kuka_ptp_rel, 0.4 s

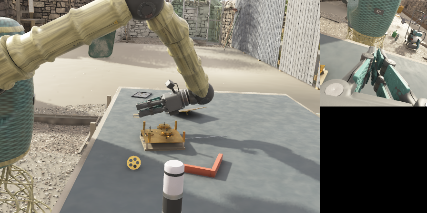R joints 123 18 30 94 3 -99 38, 583 -83 75, -92 23 -31, 24 97 0, 4. Torso joints 430. Camera 301 -1317 428, 26 93 -26, 96 -26 5

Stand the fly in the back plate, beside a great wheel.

PTP_REL {A1 0.24, A2 -0.01, A3 0.04, A4 0.07, A5 0.14, A6 -0.11, A7 0.11}
GRIP(0.6)
